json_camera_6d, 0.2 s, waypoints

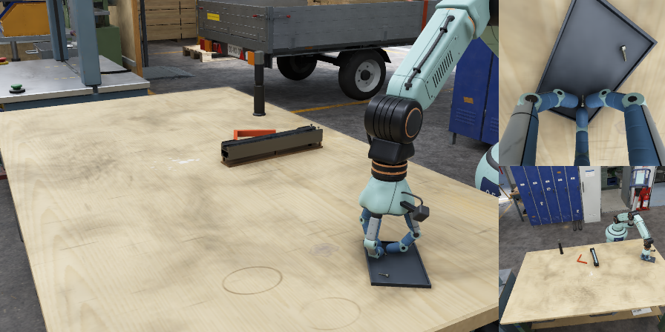R 242 157 982, 1 94 34, -99 -3 11, 14, tips 0 -15 132, 13 7 132, -13 8 132. Base. Camera 489, -1 -94 -34
{"arm": {"position": [0.242, 0.157, 0.982], "rotation": [-0.112, 0.335, -0.935, -0.994, -0.032, 0.107], "gripper": 0.014, "thumb": [0.000, -0.015, 0.132], "index": [0.013, 0.007, 0.132], "middle": [-0.013, 0.008, 0.132]}, "base": [0.000, 0.000, 0.000]}

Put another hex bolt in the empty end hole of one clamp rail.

{"arm": {"position": [0.242, 0.158, 0.982], "rotation": [-0.112, 0.335, -0.936, -0.994, -0.032, 0.107], "gripper": 0.008, "thumb": [0.000, -0.010, 0.132], "index": [0.009, 0.005, 0.132], "middle": [-0.009, 0.006, 0.132]}, "base": [0.000, 0.000, 0.000]}
